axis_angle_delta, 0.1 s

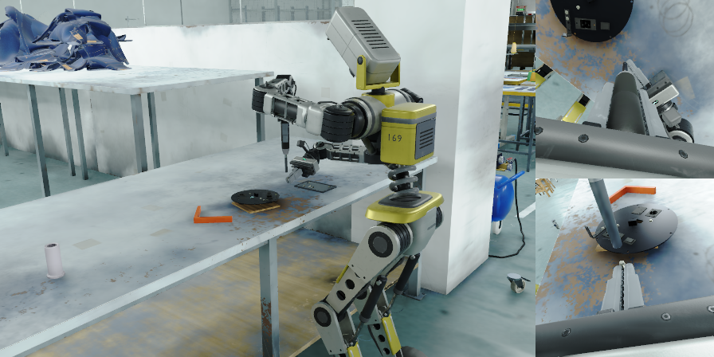R 466 -88 63, 8 92 -40, 100 -8 0, 2. L 467 -71 232, -1 -1 -100, 53 -85 1, 30. Base. Camera -794 1528 649, 62 -73 -27, -77 -64 -3

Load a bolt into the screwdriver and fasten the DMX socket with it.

right position: 0.1 0.4 0.0; rotation: -0.16 0.71 -0.69 0.2; gripper: 0.0
left position: 0.0 0.0 0.1; rotation: 0.06 -0.97 -0.24 0.1; gripper: 2.0
base: 0.0 0.0 0.0
